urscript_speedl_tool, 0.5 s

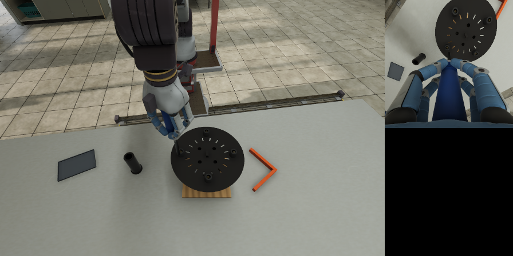R -60 342 272, 1 100 0, 84 -1 -54, 3, tips 19 -9 146, 18 11 146, -18 10 145, -18 -9 146. Base. Camera 672, -2 78 62, 100 3 0

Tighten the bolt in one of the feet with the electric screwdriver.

speedl(in_tool([0.042, -0.008, 0.007, 0.03, -0.06, 0.00]), a=5)
rq_move(255)
set_thumb([0.000, 0.000, 0.000])
set_index([0.000, 0.000, 0.000])
set_middle([0.000, 0.000, 0.000])
set_ring([0.000, 0.002, 0.000])
set_base([0.000, 0.000, 0.000])
